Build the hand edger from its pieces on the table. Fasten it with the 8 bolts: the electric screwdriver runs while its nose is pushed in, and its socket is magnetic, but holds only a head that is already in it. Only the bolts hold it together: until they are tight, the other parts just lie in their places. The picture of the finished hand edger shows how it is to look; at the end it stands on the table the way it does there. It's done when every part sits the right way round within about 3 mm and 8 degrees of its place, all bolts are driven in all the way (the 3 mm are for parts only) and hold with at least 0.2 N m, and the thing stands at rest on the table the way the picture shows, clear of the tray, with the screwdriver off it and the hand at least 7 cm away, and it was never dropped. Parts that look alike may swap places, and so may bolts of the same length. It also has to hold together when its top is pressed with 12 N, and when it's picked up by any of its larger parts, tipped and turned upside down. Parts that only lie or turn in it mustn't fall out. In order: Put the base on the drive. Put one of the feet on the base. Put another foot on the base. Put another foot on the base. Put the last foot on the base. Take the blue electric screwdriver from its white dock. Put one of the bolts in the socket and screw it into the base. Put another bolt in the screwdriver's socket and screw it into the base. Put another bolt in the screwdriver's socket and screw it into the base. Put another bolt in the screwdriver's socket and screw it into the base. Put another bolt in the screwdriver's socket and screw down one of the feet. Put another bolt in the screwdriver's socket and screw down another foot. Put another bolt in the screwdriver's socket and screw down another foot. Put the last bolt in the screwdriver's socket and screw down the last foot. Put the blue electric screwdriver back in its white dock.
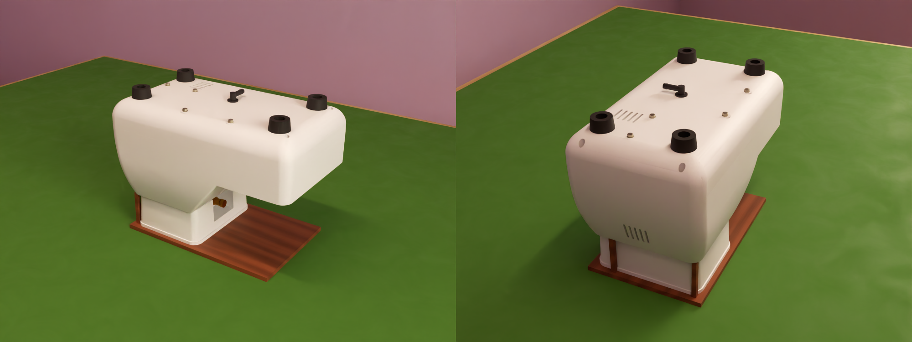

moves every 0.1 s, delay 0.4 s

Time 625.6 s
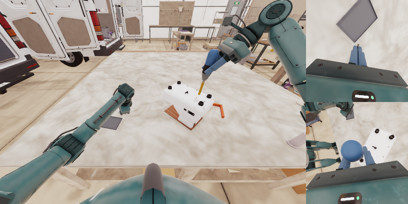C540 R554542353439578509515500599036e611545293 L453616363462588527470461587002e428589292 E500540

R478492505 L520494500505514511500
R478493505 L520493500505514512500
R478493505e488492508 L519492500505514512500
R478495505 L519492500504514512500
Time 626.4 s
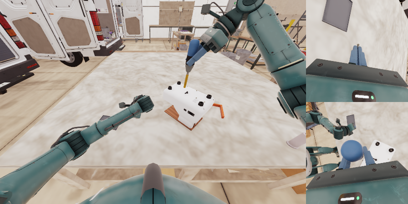C540 R535537357439578509515500599036e599541302 L470611364452567557524448582002e432587295 E500540

R477500506 L521492501505515512500
R478501506 L521492501504514512500
R479502505 L521492501504514512500
R480504504 L522492500505514512500
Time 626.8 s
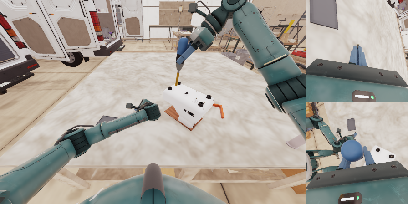C540 R525536360439578509515501599036e592539306 L479608364455554571549449570002e434586297 E500540

R482507504 L522491500505514512500
R483509504 L522491500505514512500
R485509503 L521490501505515511500
R488509503 L521490500504515511500
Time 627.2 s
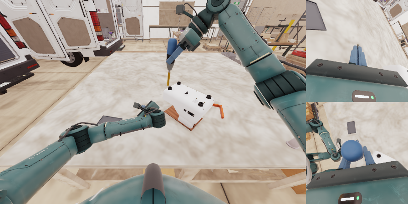C540 R516537362438578509515500599036e585538308 L488605364462541583572456554002e436583299 E500540

R492510502 L520489499504514512500
R495511501 L520488499505514512500
R497510501 L519486500505514512500
R498508501 L517485500505514512500
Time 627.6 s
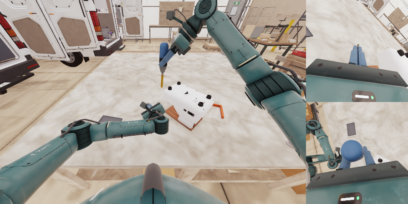C540 R509541364439578509515500599036e581540309 L497601365475529592588467534002e437580301 E500540

R499507500 L515483500505514512500
R500506499e505502499 L513481500504514512500
R501504500 L510481500504512510500e490484507
R501502500 L506482499503510508500
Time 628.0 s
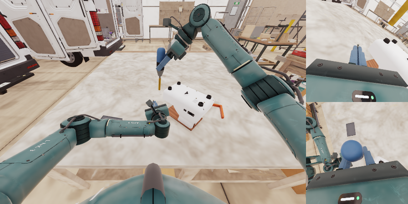C540 R507546364438578509515500599036e581543309 L506594364493518598598484510002e436575303 E500540

L504485500502507505500
R500501499 L502493499
L501496500501501501500
hold
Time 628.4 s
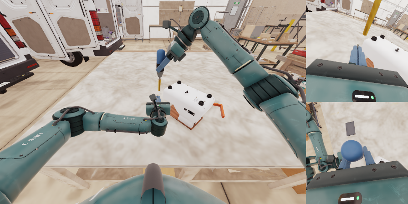C540 R507547364438578509515500599036e582542309 L510586364506513599600497495002e432567306 E500540

hold
hold
hold
hold
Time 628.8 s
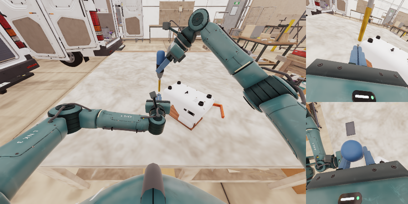C540 R507548364438578509515500599036e582542309 L511584364509513599600499491002e431565306 E500540

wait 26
L500498500
L499496500
L499494500
L500494500
L501495500
L501496500
L500497500
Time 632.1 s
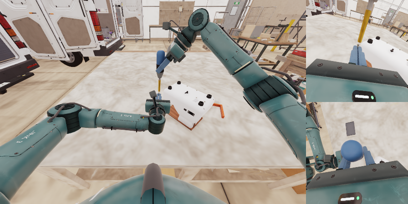C540 R507548364438578509515500599036e582542309 L510583364509512599600499491002e431565306 E500540

L499498499
hold
L501499499
L502499500
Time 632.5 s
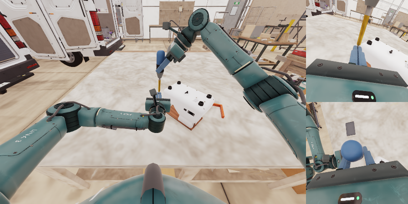C540 R507547364438578509515500599036e582542309 L511581364509513599600499491002e431564307 E500540

L501498501
hold
L498499501
L499499500
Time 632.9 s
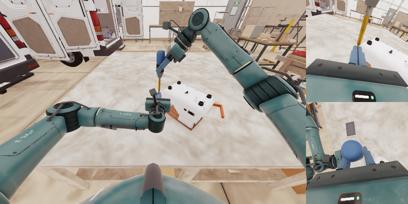C540 R507547364438578509515501599036e582542309 L511581364509513599600499491002e431564307 E500540

hold
L501499499
hold
hold
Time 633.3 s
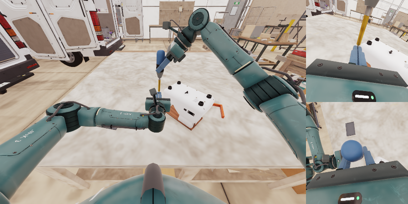C540 R507547364438578509515500599036e582542309 L510581364509513599600499491002e431564307 E500540

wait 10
R500499500500505500500
R500499500500512500500
R501499500500518500500
R501500501500519500500 L500500500
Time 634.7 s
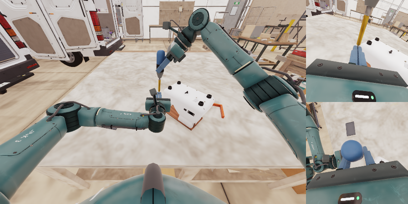C540 R507547364438578509515500599036e582542309 L511581364509513599600499491002e431564307 E500540

R500500501500519500500
R500500502500519500500
R501499501500520500500
R501498501499519501500
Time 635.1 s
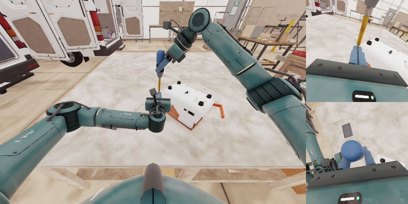C540 R507547365441578521534500594036e586543308 L511581364509513599600499491002e431564307 E500540

R501498501499519501500
R501498501500519500500
R501498500500519500500
R501498500500519501500
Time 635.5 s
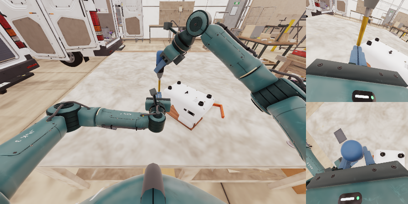C540 R508548365450578537559500581036e588543307 L511581364509512599600499491002e431564307 E500540

R501499501500520501500
R501499501500520500500
R501498500500519500500
R502498500500519501500
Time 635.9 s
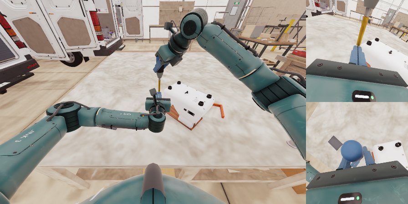C540 R508548366462578549579500561036e587541307 L511581364509512599600499491001e431564307 E500540

R502498500500514501500
R500499500500506500500
R500498500
hold
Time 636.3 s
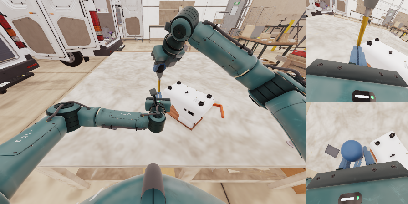C540 R509548367478578558593500536036e583538309 L511581364509512599600499491002e431564307 E500540

hold
hold
hold
hold
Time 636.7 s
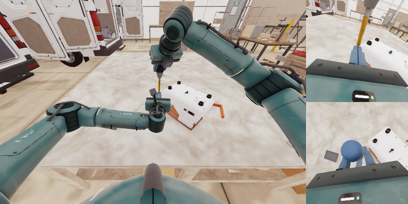C540 R509548367483578560596500527036e581538309 L511581364509512599600499491001e431564307 E500540

hold
hold
L500500500500500500515
L500501500499500500511
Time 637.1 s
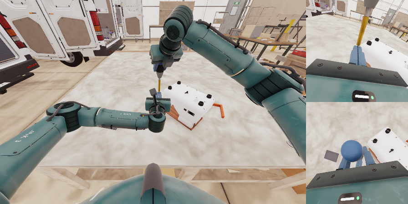C540 R509548367483578560596500527036e581538309 L511581364509512599600499491001e431564307 E500540

hold
hold
hold
hold
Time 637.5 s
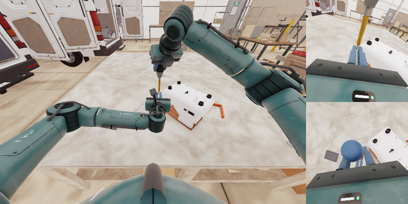C540 R509547367483578560596500527036e581538309 L511581364509513599600499491013e431564307 E500540

hold
hold
hold
hold
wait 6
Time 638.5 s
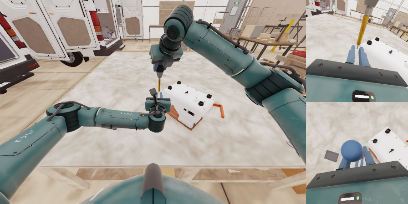C540 R509547367483578560596500527036e581538309 L511581364509513599600499491012e431564307 E500540

hold
hold
hold
hold
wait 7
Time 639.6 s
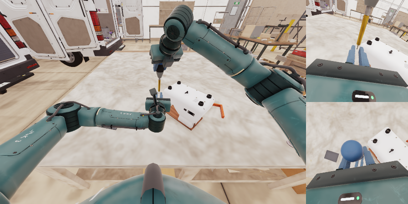C540 R509547367483578560596500527036e581538309 L511581364509513599600499491012e431564307 E500540

hold
hold
hold
hold
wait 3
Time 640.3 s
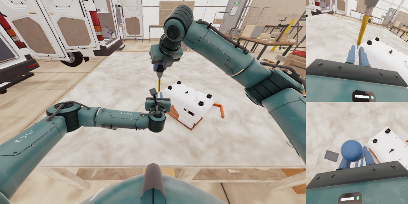C540 R509547367483578560596500527036e581538309 L511581364509513599600499491012e431564307 E500540

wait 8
R499498500 L500499499
R500494499 L500499496
R501489499 L499498492501500500540
R505480499 L499495485501500500540
R511473499 L499490478500500500540
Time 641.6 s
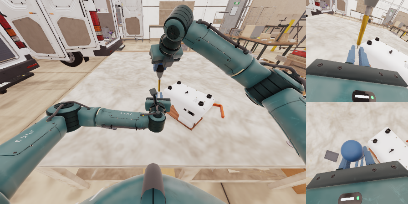C540 R509547367483578560596500527036e581538309 L511581364509513599600499491012e431564307 E500540

R521469499 L500482472500499500538
R531470499e518485492 L501477470
R540477500 L502477473500500500500
R545483500 L501479478
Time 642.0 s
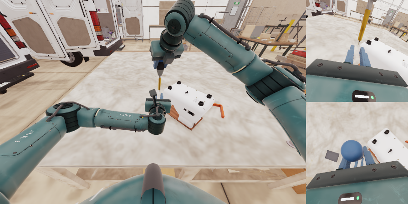C540 R511540367483578560596500527036e581534309 L510579358509513599600499491031e430564307 E500540

R548490500 L500485486
R550495501 L499492492
R551499501
R550502500 L500499499
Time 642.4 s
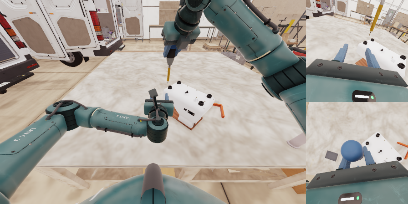C540 R525530367483578560596500527036e591530305 L511570348509513599600499491060e432562308 E500540

R551506499e531508478
R550509499 Le500496500
R548513499
R544516498
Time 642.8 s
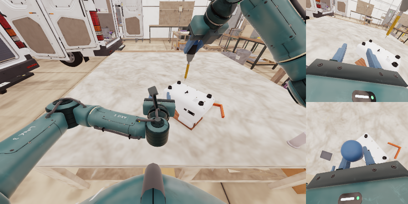C540 R546529367483578560596500527036e604533298 L510567345509513599600499491060e432561308 E500540

R539523499499501500500
R533524500
R523524500
R514521500
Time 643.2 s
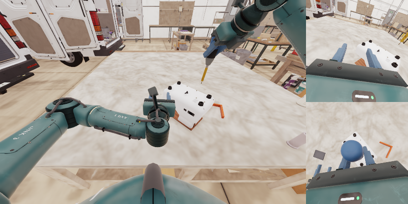C540 R567535367483578560596500527036e617538287 L510568345508513599600499492060e432561308 E500540

R507517500
R504513500
R502507500
R500504500
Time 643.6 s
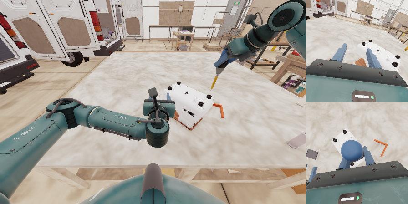C540 R579545367483578560596501527036e623543280 L510568345508513599600499492060e432561308 E500540

hold
hold
hold
hold
